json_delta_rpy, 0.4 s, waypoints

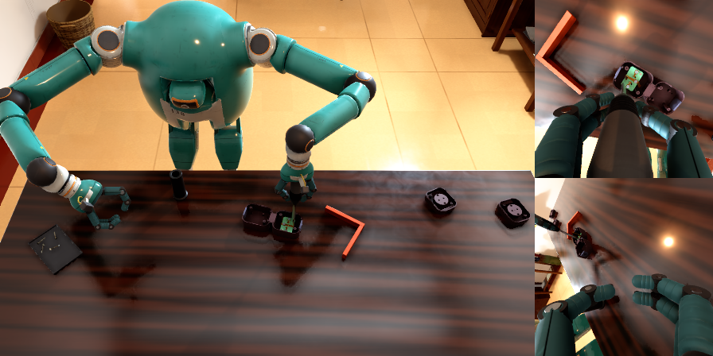R 551 -146 912, 5 69 -72, 60 -60 -53, 20, tips 0 -19 129, 12 18 131, -12 18 131. L 473 329 900, 0 1 -100, 19 -98 -1, 25, tips 0 22 145, 12 -20 146, -12 -20 146. Base. Camera 1258 241 1935, -64 1 -77, 0 100 1

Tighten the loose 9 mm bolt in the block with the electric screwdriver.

{"right": {"position": {"x": -0.1, "y": -0.1, "z": 0.0}, "thumb": {"thumb_x": 0.0, "thumb_y": -0.4, "thumb_z": -0.3}, "index": {"index_x": 0.0, "index_y": -0.3, "index_z": 0.1}, "middle": {"middle_x": 0.0, "middle_y": 0.5, "middle_z": 0.1}}, "left": {"position": {"x": 0.0, "y": -0.4, "z": 0.7}, "rotation": {"roll": -0.1, "pitch": 0.0, "yaw": 0.0}, "grip": 0.08, "thumb": {"thumb_x": 0.0, "thumb_y": -18.2, "thumb_z": -7.0}, "index": {"index_x": 0.0, "index_y": 15.0, "index_z": -5.0}, "middle": {"middle_x": 0.0, "middle_y": 13.8, "middle_z": -4.3}}, "base": {"forward": 0.0, "left": 0.1, "turn_left": 0.0}}
